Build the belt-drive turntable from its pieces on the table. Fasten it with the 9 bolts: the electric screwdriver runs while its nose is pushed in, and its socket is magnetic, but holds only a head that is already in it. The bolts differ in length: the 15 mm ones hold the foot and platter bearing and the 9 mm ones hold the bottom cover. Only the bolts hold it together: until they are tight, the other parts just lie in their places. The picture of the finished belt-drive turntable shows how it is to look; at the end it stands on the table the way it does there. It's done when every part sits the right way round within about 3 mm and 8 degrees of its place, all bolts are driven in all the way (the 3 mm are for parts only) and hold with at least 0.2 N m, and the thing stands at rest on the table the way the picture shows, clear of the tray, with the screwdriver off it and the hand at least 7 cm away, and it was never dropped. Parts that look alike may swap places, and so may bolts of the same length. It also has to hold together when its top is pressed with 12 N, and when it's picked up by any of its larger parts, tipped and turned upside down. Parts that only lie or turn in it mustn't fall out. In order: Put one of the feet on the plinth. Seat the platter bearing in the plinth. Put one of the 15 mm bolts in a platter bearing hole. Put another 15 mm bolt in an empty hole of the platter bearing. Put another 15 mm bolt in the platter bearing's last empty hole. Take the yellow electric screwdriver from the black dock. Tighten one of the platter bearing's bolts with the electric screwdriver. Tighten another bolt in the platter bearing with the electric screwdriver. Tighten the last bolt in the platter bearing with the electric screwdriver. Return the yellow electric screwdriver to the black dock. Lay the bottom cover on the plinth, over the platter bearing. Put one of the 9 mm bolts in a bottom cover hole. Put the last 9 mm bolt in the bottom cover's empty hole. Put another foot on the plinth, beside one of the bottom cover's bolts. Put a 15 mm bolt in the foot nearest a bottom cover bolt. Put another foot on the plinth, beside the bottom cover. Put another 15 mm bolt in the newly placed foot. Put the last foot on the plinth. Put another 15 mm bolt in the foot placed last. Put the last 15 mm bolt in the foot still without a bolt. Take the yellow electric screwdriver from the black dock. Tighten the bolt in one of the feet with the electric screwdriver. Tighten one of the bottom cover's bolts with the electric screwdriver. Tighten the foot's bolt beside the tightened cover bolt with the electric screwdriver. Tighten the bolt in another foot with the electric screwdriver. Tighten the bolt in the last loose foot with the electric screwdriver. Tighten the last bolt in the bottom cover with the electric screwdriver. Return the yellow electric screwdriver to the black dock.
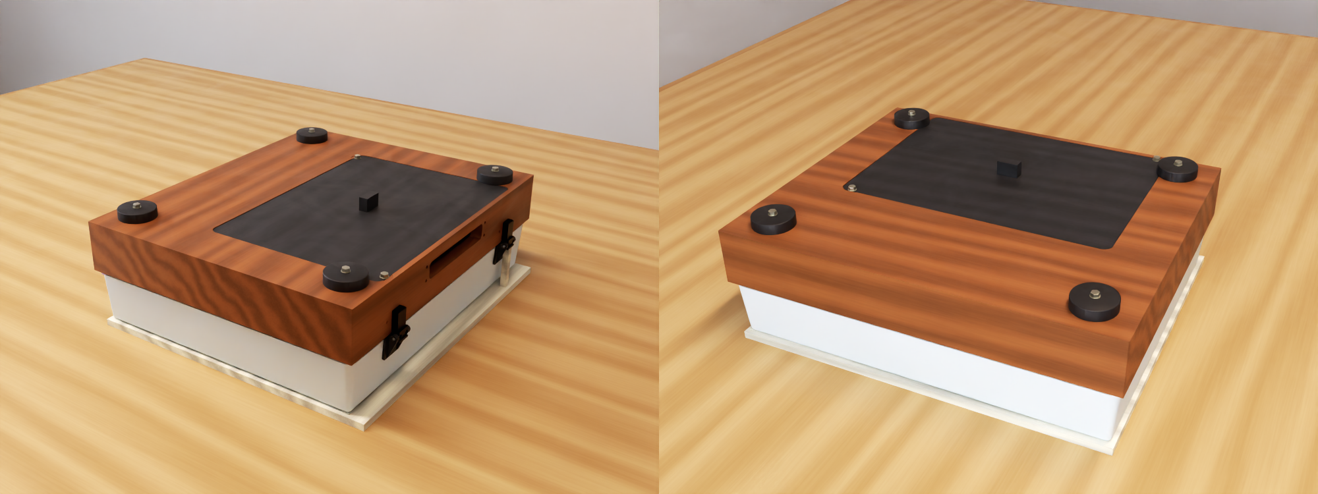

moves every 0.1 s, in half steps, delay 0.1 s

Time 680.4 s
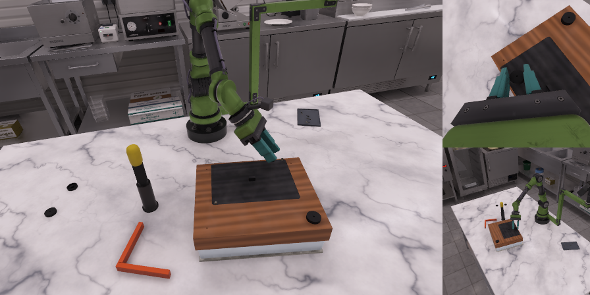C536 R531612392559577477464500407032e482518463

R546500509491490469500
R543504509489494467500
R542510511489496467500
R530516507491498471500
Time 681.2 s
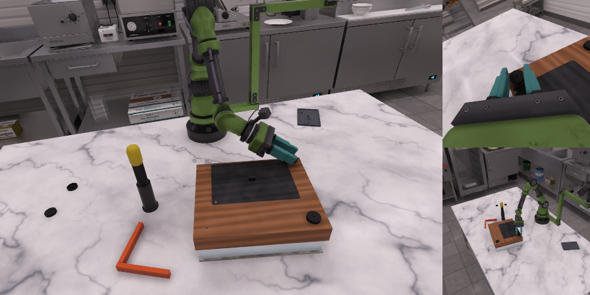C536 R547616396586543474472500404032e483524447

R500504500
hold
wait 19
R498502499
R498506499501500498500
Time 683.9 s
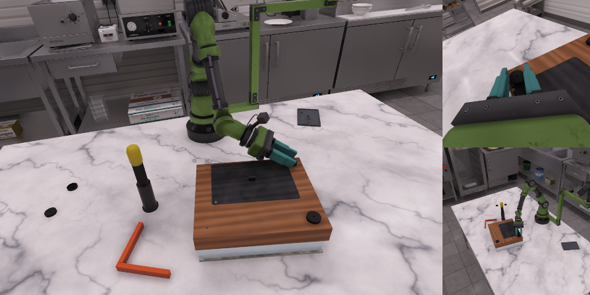C536 R547619396587542475472500404032e483526444

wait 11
R500502500500500500514
R500502500500500500510
hold
hold
hold
R500500500
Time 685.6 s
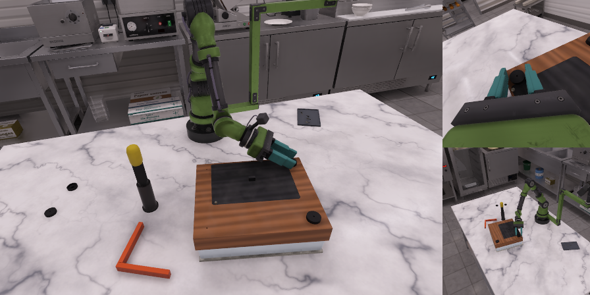C536 R547619396587542475472500404042e483526444

hold
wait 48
R500494500500500500495
R502480501
R508466503500500503500
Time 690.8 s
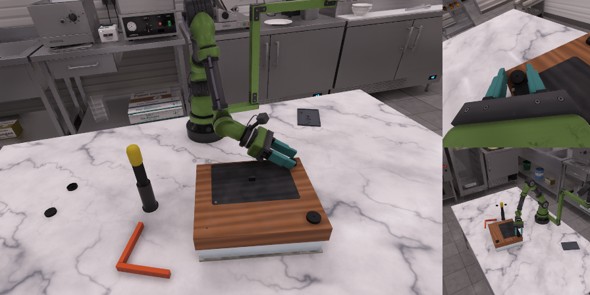C536 R547619396587542475472500404042e483526444

R522462511502500507495
R536468519505502511500
R546480529504506515495
R549488535506510519500
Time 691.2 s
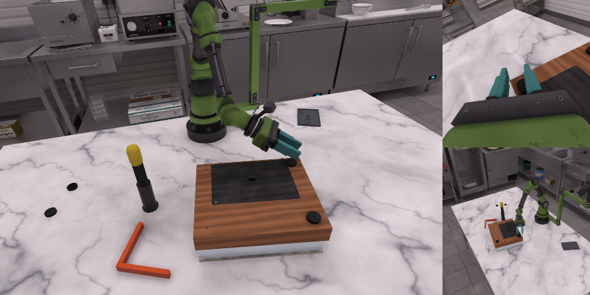C536 R551612398585546475472501404033e484521453

R548496540507512520495
R547500541507516520500
R546504546507516520495
R541504549507518520500
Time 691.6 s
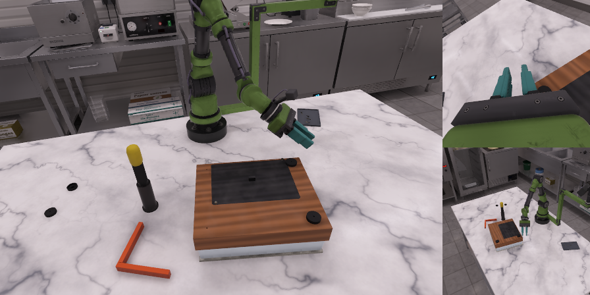C536 R560610405577558471465501407023e486518464

R534504552509518519495
R528504557509518519500
R524504559509518519497
R522502561511520518500
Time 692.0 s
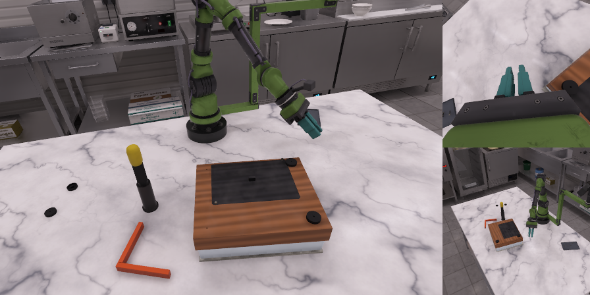C536 R568611416564569466452501412013e488517470

R520500564511520518500
R514502569513518519500
R512500575514520518500
R507502579514522518500e512502497
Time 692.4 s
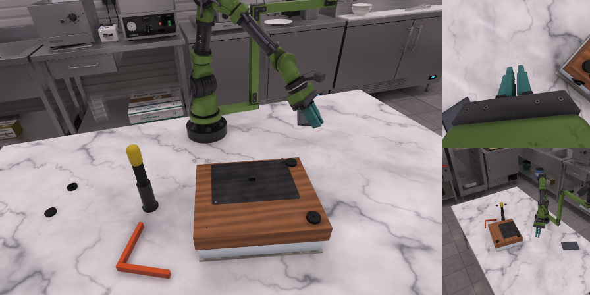C536 R573611431547581464439500421010e489517472

R506504586517522517500
R506504586519522519500
R506502591519522519500
R505504592520524517500
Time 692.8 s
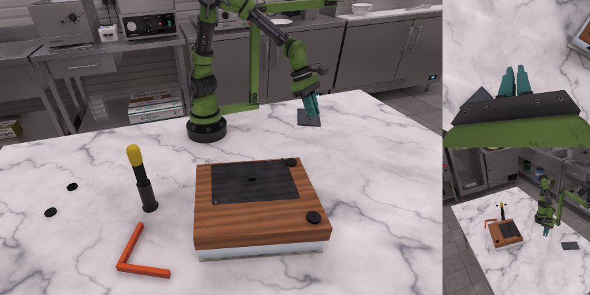C536 R575612449530590469427501432010e492517472

R504508597523526516500
R505512598523526516500e550522462
R508516597524524515500e556534440
R511518594525524513500e561544436
